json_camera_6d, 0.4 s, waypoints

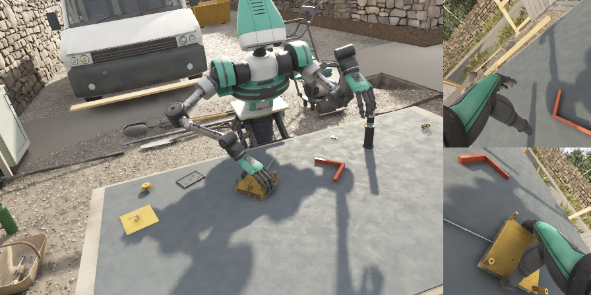R 148 150 1333, 14 87 47, 82 16 -55, 96, tips 17 -20 118, 20 118 116, 4 116 119, -13 117 116, -28 110 98. L 515 -148 1228, 14 87 48, -26 -43 86, 96, tips 15 12 123, 21 -106 124, 4 -106 125, -13 -107 122, -28 -104 102. Base. Camera 1563, -14 -87 -47
{"right": {"position": [0.148, 0.150, 1.333], "rotation": [0.555, -0.467, 0.688, 0.819, 0.163, -0.550], "gripper": 0.096, "thumb": [0.017, -0.020, 0.118], "index": [0.020, 0.118, 0.116], "middle": [0.004, 0.116, 0.119], "ring": [-0.013, 0.117, 0.116], "little": [-0.028, 0.110, 0.098]}, "left": {"position": [0.515, -0.148, 1.228], "rotation": [-0.957, 0.240, -0.163, -0.256, -0.433, 0.864], "gripper": 0.096, "thumb": [0.015, 0.012, 0.123], "index": [0.021, -0.106, 0.124], "middle": [0.004, -0.106, 0.125], "ring": [-0.013, -0.107, 0.122], "little": [-0.028, -0.104, 0.102]}, "base": [0.000, 0.000, 0.000]}

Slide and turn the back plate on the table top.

{"right": {"position": [0.111, 0.151, 1.343], "rotation": [0.764, -0.396, 0.510, 0.631, 0.289, -0.720], "gripper": 0.096, "thumb": [0.013, -0.006, 0.123], "index": [0.021, 0.107, 0.121], "middle": [0.004, 0.111, 0.120], "ring": [-0.012, 0.109, 0.119], "little": [-0.028, 0.110, 0.098]}, "left": {"position": [0.514, -0.149, 1.228], "rotation": [-0.957, 0.241, -0.163, -0.256, -0.432, 0.865], "gripper": 0.096, "thumb": [0.015, 0.012, 0.123], "index": [0.021, -0.106, 0.124], "middle": [0.004, -0.106, 0.125], "ring": [-0.013, -0.107, 0.122], "little": [-0.028, -0.104, 0.102]}, "base": [0.000, 0.000, 0.000]}
